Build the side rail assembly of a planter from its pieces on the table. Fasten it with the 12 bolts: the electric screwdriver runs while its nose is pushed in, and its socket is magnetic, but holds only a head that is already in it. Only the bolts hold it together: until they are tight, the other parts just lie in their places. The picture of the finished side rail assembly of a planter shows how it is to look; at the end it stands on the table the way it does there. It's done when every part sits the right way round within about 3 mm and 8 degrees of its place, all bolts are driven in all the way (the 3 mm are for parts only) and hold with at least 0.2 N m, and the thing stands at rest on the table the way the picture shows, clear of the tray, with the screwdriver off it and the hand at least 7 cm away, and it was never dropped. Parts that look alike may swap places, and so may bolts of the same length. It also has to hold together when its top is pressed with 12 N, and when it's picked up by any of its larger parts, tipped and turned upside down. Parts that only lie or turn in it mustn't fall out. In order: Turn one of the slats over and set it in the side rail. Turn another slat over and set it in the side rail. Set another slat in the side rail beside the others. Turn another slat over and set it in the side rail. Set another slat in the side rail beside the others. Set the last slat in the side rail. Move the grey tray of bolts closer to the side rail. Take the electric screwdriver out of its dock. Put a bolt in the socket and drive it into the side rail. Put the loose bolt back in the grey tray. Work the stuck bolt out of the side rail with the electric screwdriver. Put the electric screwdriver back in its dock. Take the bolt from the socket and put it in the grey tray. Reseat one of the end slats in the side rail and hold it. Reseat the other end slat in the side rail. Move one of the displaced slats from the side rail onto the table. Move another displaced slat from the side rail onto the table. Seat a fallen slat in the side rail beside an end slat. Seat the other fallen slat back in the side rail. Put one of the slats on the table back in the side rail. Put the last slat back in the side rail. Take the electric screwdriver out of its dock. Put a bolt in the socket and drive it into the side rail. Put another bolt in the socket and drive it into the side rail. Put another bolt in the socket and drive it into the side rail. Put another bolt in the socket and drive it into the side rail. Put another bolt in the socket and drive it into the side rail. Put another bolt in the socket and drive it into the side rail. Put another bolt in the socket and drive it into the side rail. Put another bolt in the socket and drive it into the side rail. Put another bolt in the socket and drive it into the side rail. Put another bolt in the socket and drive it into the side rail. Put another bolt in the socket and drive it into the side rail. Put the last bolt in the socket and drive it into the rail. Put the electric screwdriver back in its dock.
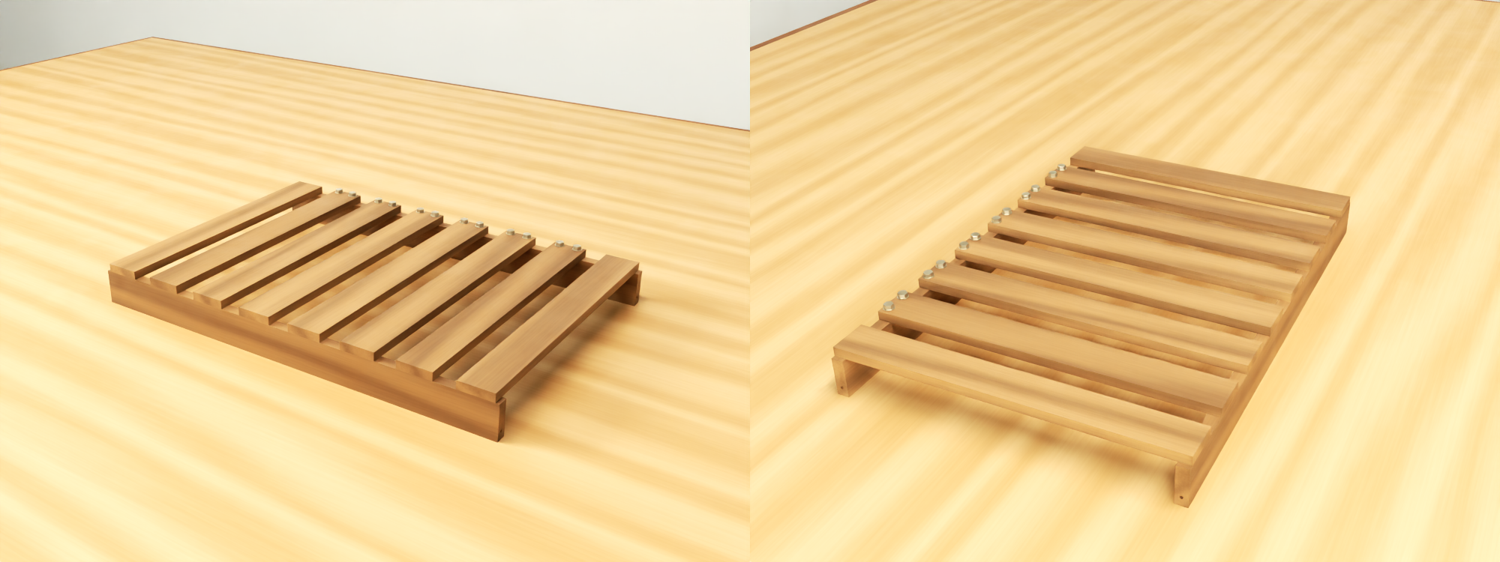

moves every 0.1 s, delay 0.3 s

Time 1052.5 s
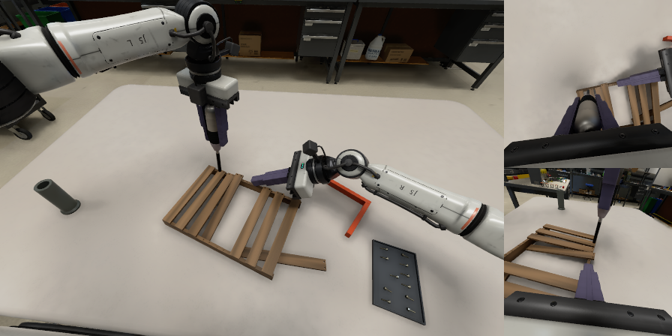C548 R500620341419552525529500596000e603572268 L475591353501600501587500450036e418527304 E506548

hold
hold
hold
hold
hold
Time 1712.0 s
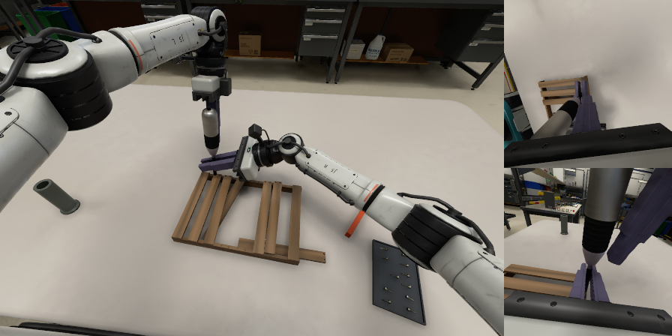C548 R462612350408537514516502599010e569577281 L473595357495597476518524595000e442529307 E506548

hold
hold
hold
hold
hold
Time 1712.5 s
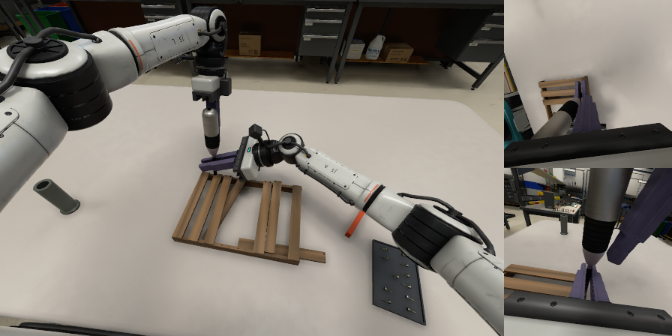C548 R462612350408537514516502599010e569577281 L474595357495597476518524595000e441529307 E506548

hold
L500500500
hold
hold
hold
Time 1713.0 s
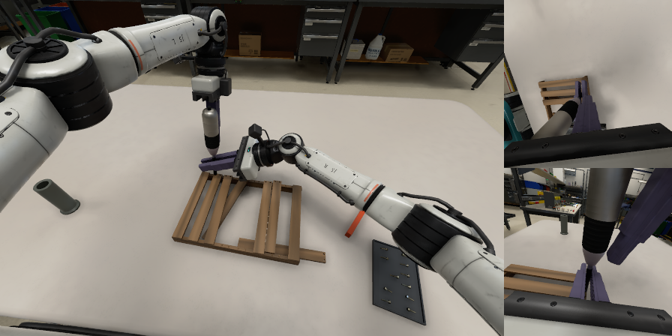C548 R462612350408537514516502599010e569577281 L473595357495597476518524595000e441529307 E506548

hold
hold
hold
hold
hold
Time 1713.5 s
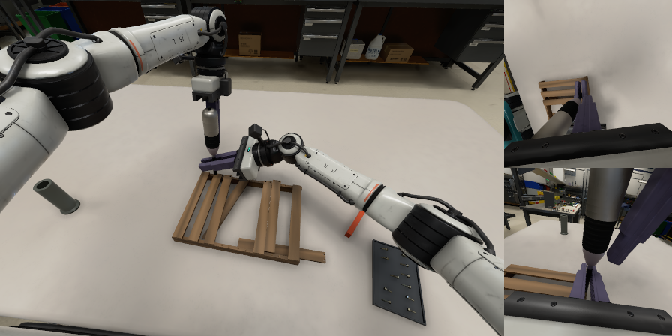C548 R462612350408537514516502599010e569577281 L473595357495597476518524595000e442529307 E506548

hold
hold
hold
hold
hold
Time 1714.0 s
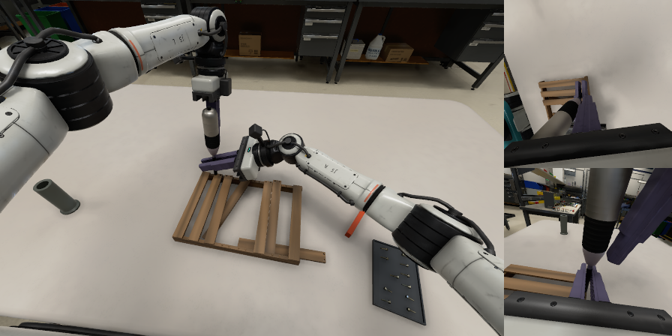C548 R462612350408537515517502599010e569577281 L474595357495597476518524595000e442529307 E506548

hold
hold
R500499500
hold
hold
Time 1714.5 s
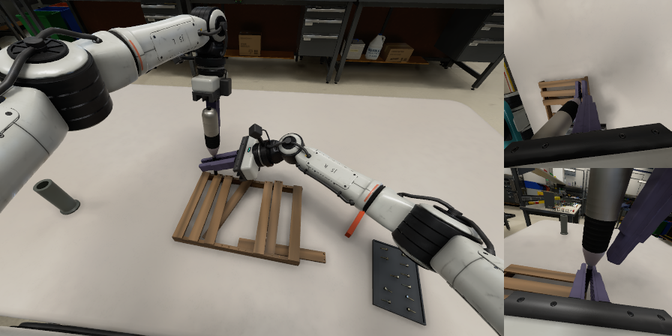C548 R462612350408537514516502599010e569577281 L474595357495597476518524595000e442529307 E506548

hold
hold
hold
hold
hold
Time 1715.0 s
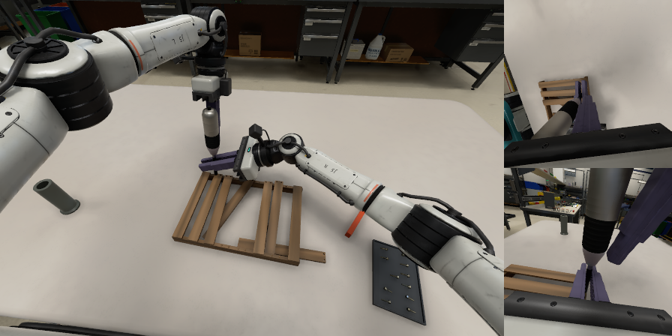C548 R462612350408537514516502599010e569577281 L473595357495597476518524595000e442529307 E506548

hold
hold
hold
hold
hold
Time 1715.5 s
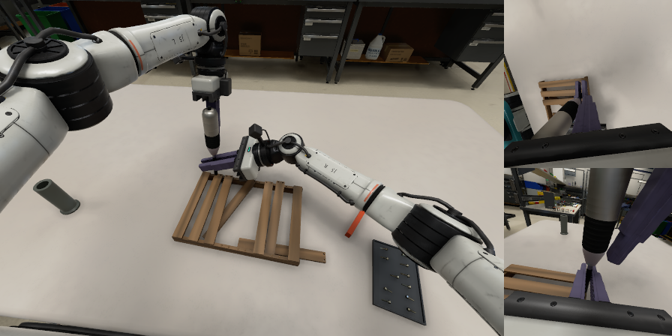C548 R462612350408537514516502599010e569577281 L473595357495597476518524595000e442529307 E506548

hold
hold
hold
hold
hold
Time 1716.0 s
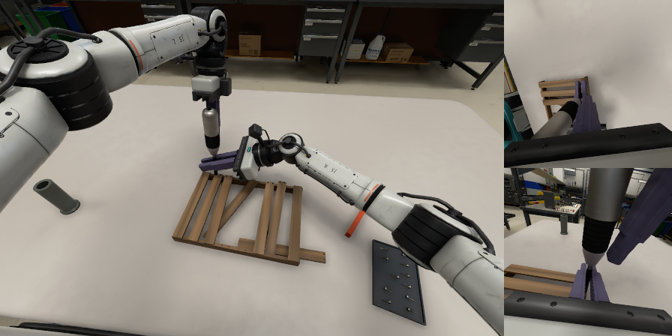C548 R462612350408537514516502599010e569577281 L473595357495597476518524595000e442529307 E506548

hold
hold
hold
hold
hold
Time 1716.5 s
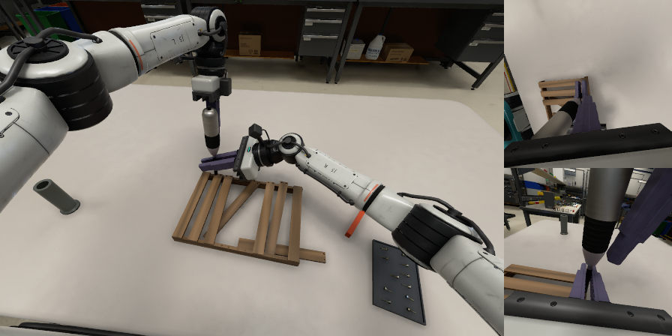C548 R462612350408537514516502599010e569577281 L473595357495597476518524595000e442529307 E506548

hold
hold
hold
hold
hold
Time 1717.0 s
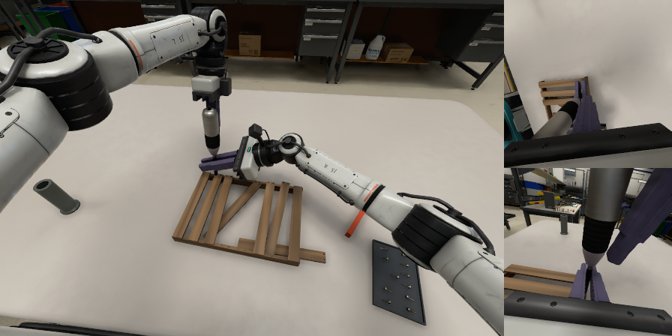C548 R462612350408537514516502599010e569577281 L473595357495597476518524595000e442529307 E506548

hold
hold
hold
hold
hold
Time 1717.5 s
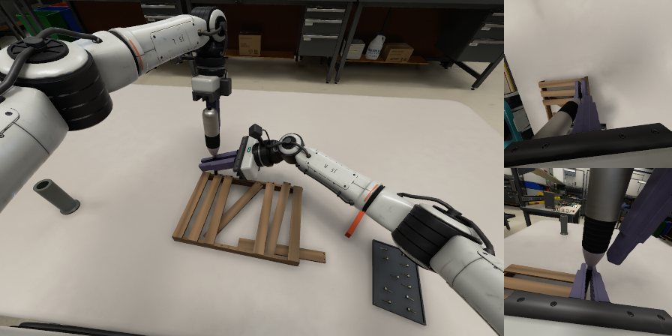C548 R462612350408536515516502599010e569577281 L473595357495597476518524595000e442529307 E506548

hold
hold
hold
hold
hold
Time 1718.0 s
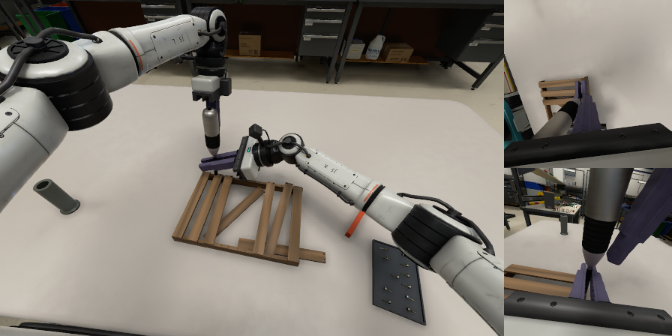C548 R462612350408536514516502599010e569577281 L474595357495597476518524595000e442529307 E506548

hold
hold
hold
hold
hold
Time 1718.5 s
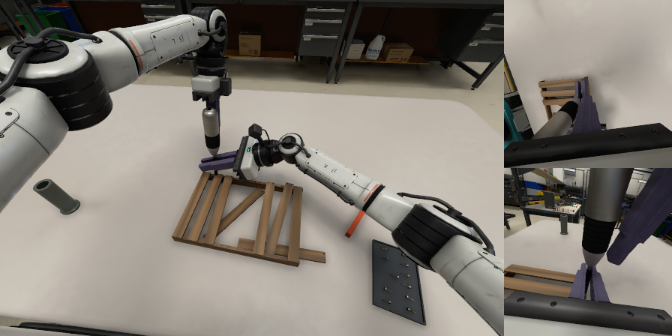C548 R462612350408537514516502599010e569577281 L473595357495597476518524595000e442529307 E506548

hold
hold
hold
hold
hold
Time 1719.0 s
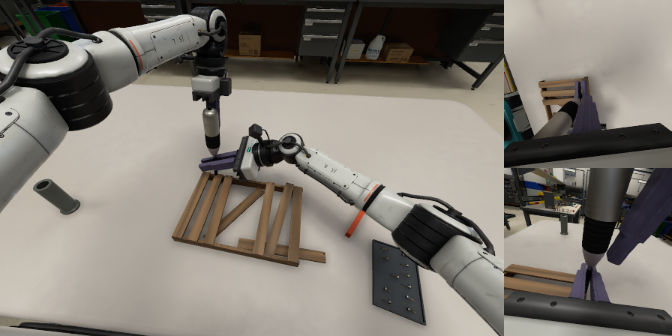C548 R462612350408537514516502599010e569577281 L473595357495597476518524595000e442529307 E506548

hold
hold
hold
hold
hold
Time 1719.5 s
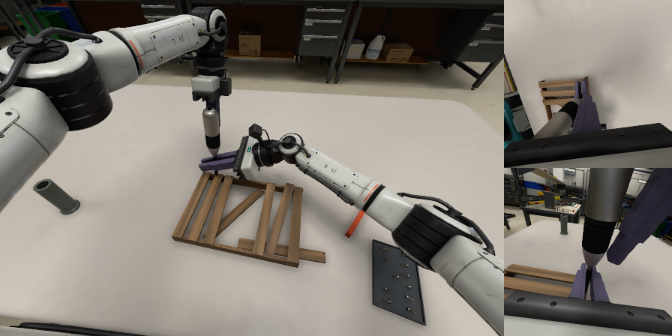C548 R462612350408537514516502599010e569577281 L473595357495597476518524595000e442529307 E506548

hold
hold
hold
hold
hold
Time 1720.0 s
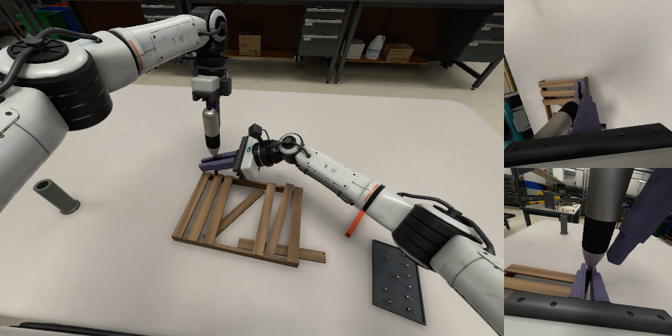C548 R462612350408537514516502599010e569577281 L473595357495597476518524595000e442529307 E506548

hold
hold
hold
hold
hold
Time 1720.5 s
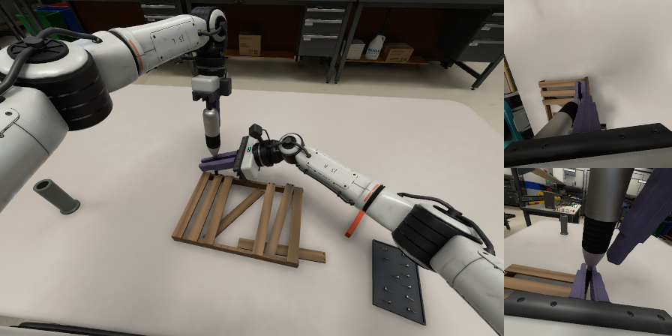C548 R462612350408537514516502599010e569577281 L473595357495597476518524595000e442529307 E506548

hold
hold
hold
hold
hold
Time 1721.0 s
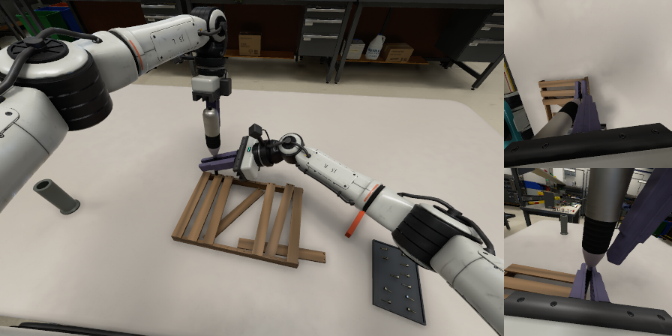C548 R462612350408537514516502599010e569577281 L473595357495597476518524595000e442529307 E506548

hold
hold
hold
hold
hold
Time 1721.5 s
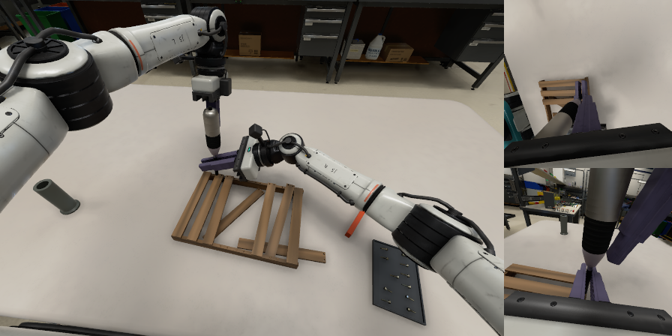C548 R462612350408537514516502599010e569577281 L473595357495597476518524595000e442529307 E506548

hold
hold
hold
hold
hold
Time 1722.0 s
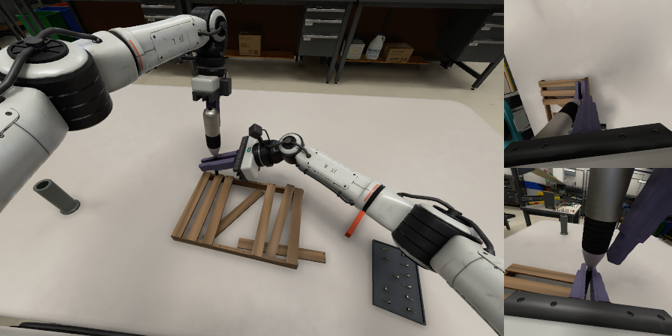C548 R462612350408537514516502599010e569577281 L473595357495597476518524595000e442529307 E506548

hold
hold
hold
hold
hold
